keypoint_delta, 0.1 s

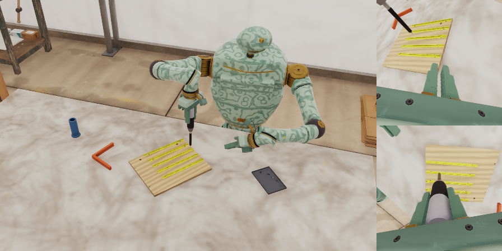R 11 967 1291, 1 100 0, -64 1 -77, 30. L 183 1111 1270, -75 57 34, 65 54 54, 8. Base. Camera 1240, 0 61 79, 100 0 0

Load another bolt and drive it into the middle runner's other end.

R451517492494500493506499508 L523500491520527487510513506 B500500500
